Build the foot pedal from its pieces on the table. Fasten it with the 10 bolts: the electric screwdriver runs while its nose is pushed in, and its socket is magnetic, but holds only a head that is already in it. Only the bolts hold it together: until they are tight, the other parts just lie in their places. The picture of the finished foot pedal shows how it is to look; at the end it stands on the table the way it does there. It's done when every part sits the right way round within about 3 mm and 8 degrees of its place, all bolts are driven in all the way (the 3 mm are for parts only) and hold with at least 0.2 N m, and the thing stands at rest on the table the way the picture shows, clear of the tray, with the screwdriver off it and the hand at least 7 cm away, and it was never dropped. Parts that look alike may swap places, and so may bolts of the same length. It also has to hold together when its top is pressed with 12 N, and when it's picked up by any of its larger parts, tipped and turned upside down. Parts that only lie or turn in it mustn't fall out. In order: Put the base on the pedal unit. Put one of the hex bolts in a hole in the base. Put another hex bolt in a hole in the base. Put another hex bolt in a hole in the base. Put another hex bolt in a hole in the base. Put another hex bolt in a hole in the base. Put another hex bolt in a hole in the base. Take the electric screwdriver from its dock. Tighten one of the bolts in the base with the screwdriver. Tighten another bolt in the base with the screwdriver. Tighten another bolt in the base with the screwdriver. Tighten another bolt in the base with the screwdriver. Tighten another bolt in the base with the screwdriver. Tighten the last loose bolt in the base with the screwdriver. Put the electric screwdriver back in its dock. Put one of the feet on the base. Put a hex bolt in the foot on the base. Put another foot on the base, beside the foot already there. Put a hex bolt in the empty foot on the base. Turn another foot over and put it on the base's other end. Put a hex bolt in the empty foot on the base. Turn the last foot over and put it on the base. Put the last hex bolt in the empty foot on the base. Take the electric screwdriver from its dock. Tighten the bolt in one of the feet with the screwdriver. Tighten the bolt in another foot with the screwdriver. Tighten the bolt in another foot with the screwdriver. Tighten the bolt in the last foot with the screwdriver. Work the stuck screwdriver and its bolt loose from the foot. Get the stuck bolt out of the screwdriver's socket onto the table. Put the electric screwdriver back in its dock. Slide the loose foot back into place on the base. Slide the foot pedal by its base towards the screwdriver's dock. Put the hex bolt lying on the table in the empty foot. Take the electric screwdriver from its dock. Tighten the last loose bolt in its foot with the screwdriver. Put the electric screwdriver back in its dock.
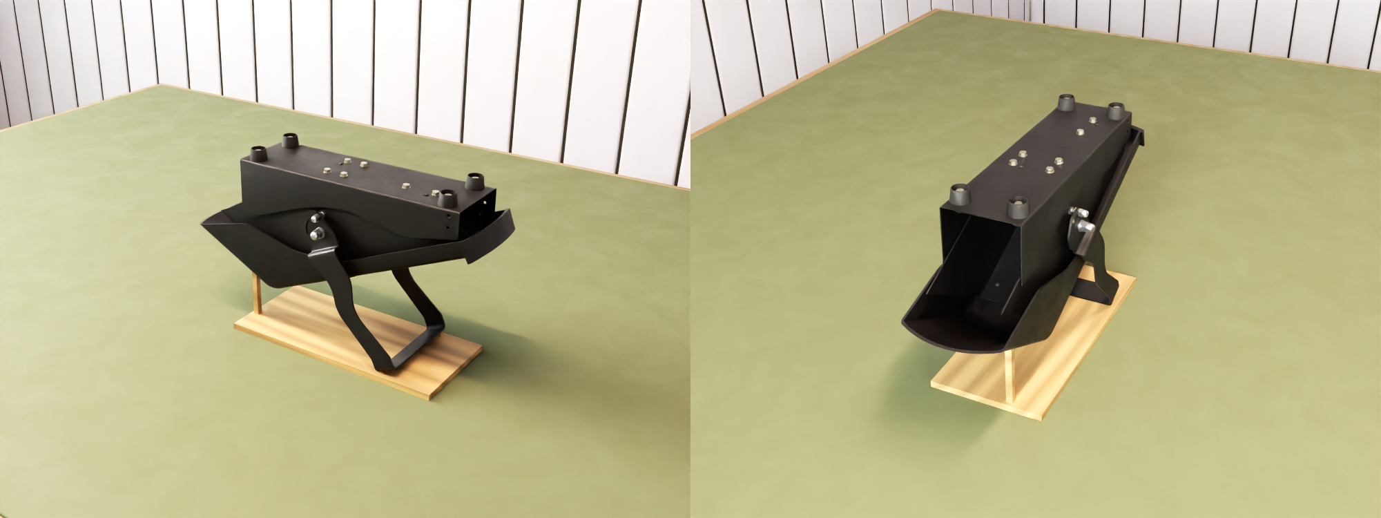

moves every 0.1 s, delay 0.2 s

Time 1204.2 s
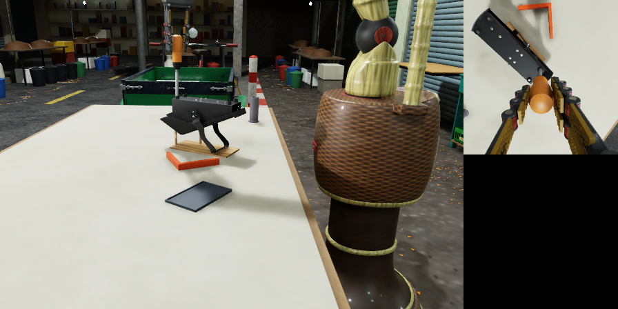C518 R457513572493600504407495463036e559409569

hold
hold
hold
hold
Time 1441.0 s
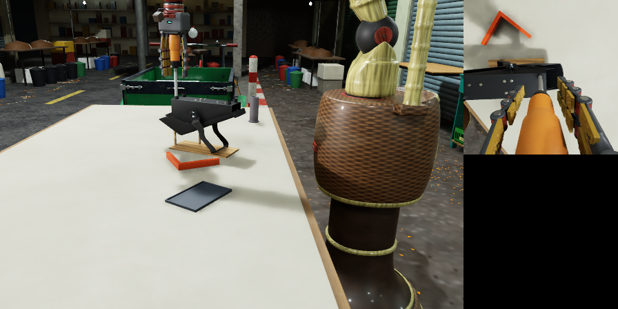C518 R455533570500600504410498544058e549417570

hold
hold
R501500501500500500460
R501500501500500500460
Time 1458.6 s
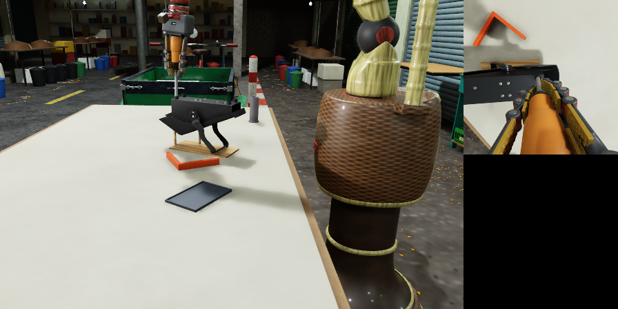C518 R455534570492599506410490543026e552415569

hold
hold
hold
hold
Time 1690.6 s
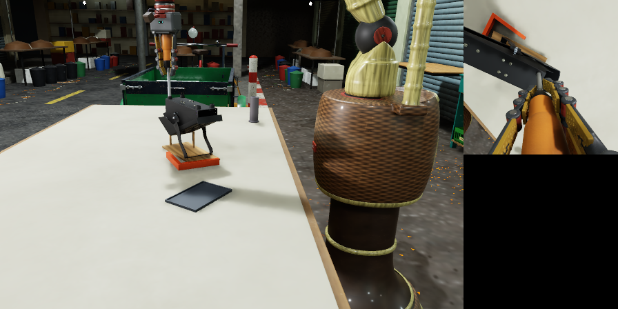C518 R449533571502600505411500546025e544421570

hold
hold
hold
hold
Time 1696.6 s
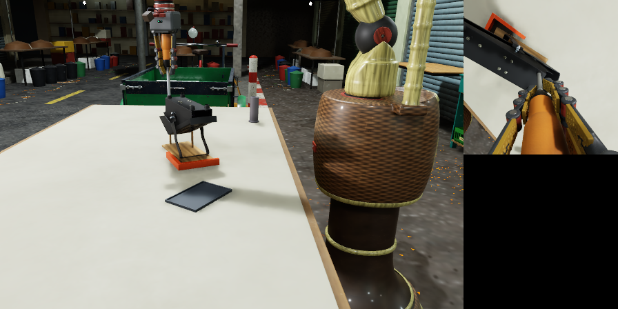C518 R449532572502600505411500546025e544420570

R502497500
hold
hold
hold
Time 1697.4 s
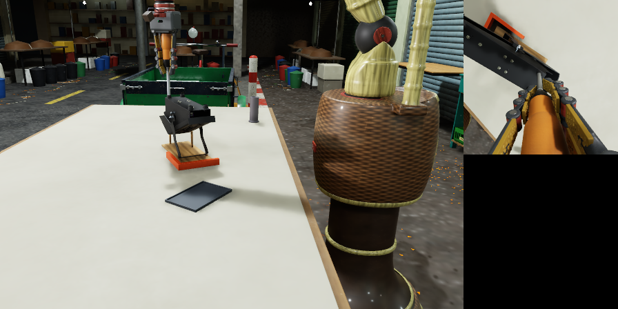C518 R449532572502600505411499546025e544420570

hold
hold
hold
hold
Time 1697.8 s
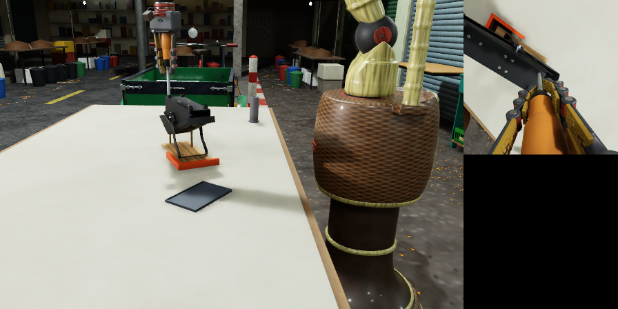C518 R449532572502600505411500546025e544420570

hold
hold
hold
hold
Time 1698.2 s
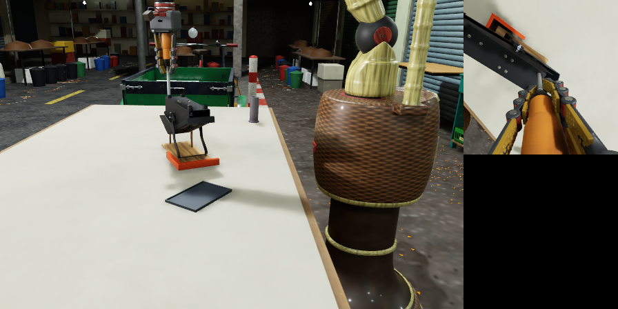C518 R449532572502600505411500546025e544420570

hold
hold
hold
hold
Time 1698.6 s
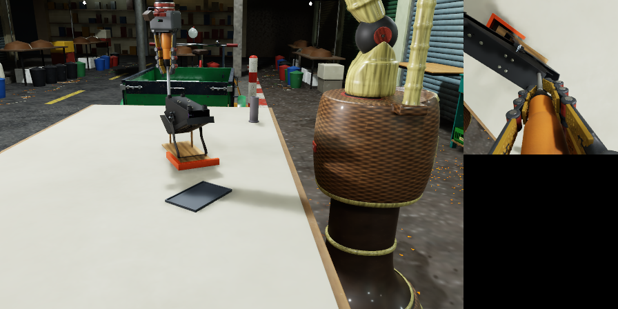C518 R449532572502600505411500546025e544420570

hold
hold
hold
hold
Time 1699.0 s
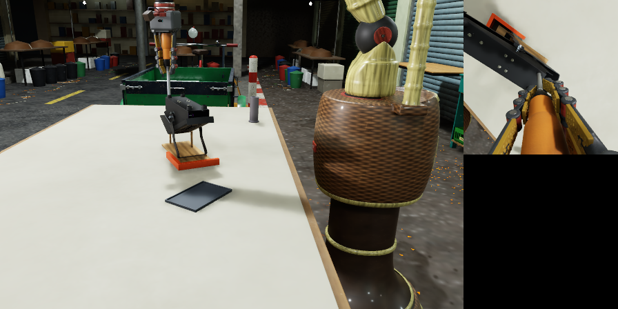C518 R449532572502600505411500546025e544420570

hold
hold
hold
hold
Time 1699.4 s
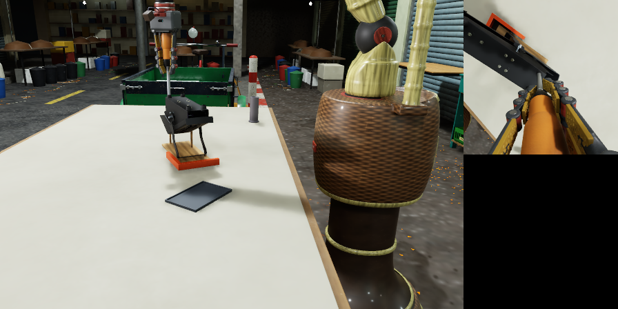C518 R449532572502600505411499546025e544420570

hold
hold
hold
hold
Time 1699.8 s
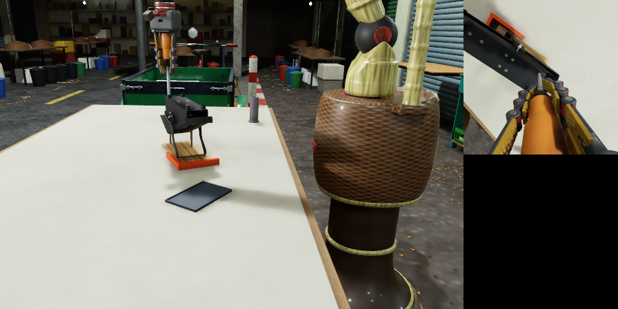C518 R449532572502600505411499546025e544420570

hold
hold
hold
hold
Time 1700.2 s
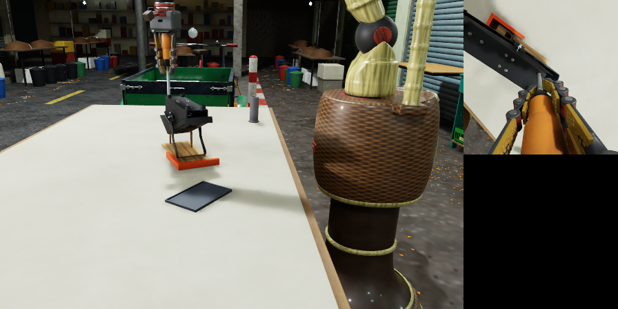C518 R449532572502600505411499546025e544420570

hold
hold
hold
hold
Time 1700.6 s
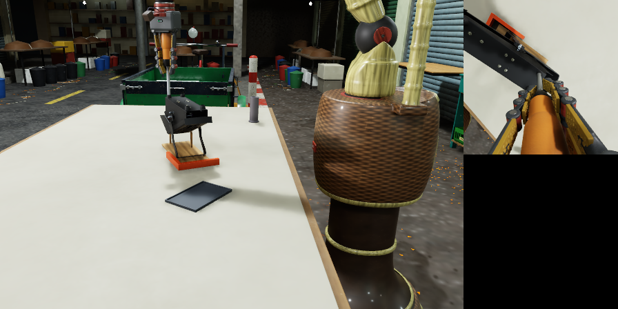C518 R449532572501600506411499546025e544420570

hold
hold
hold
hold
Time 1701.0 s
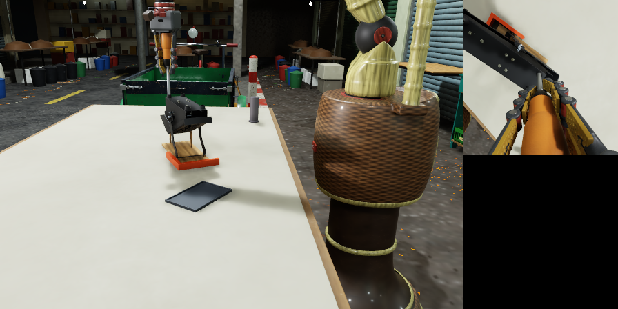C518 R449532572501600505411499546025e544420570

hold
hold
hold
hold
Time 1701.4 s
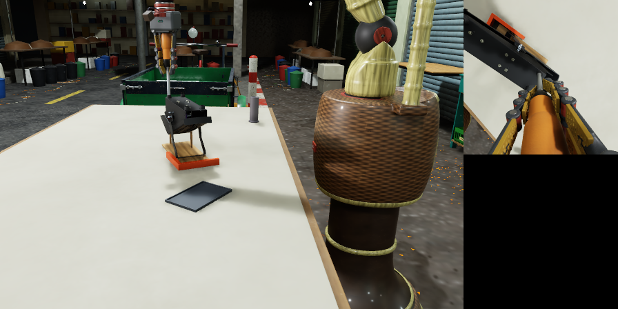C518 R449532572502600505411499546025e544420570

hold
hold
hold
hold
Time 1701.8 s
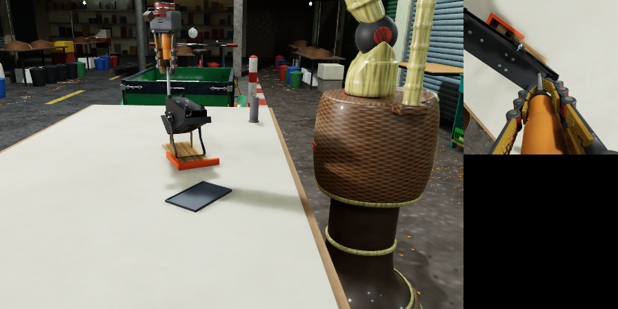C518 R449532572502600505411499546025e544420570

hold
hold
hold
hold
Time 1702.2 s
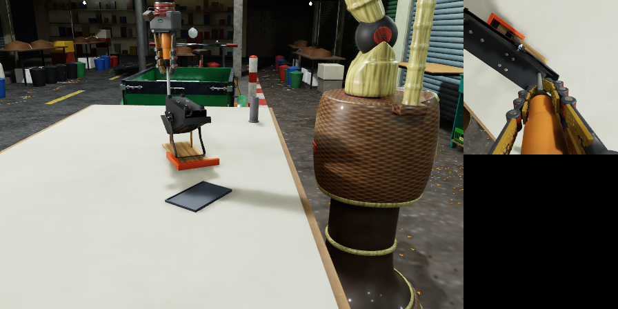C518 R449532572502600505411499546025e544420570

hold
hold
hold
hold
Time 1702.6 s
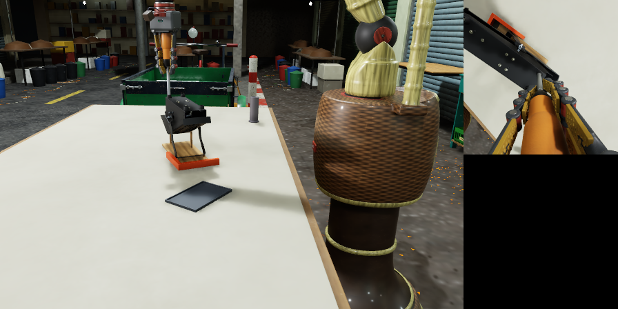C518 R449532572502600505411499546025e544420570

hold
hold
hold
hold
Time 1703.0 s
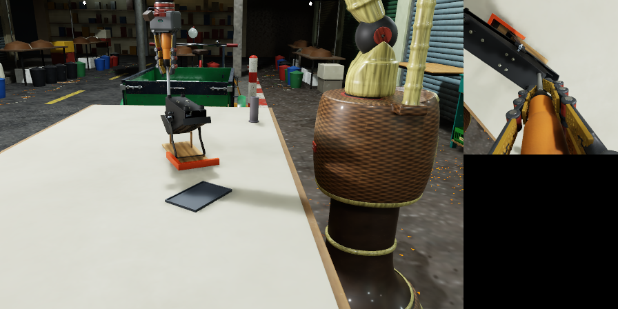C518 R449532572502600505411499546025e544420570

hold
hold
hold
hold
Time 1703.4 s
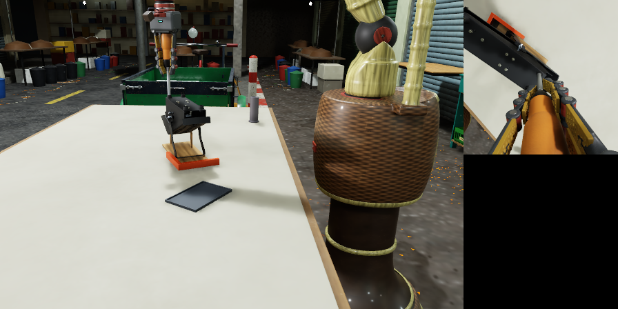C518 R449532572502600505411499546025e544420570

hold
hold
hold
R502498499499500499500
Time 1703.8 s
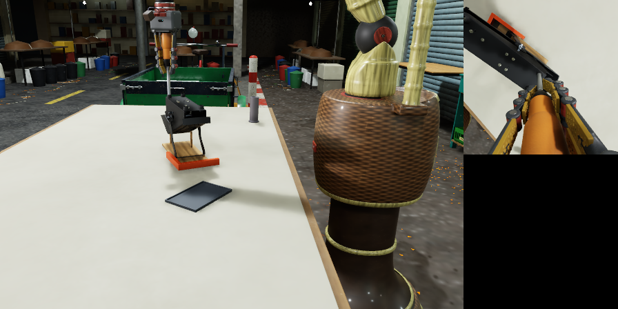C518 R449532572501600505411499546025e544420570

R502497499499500498500
R502497499499500497500
R502497500498500497500
R502496500498500497500
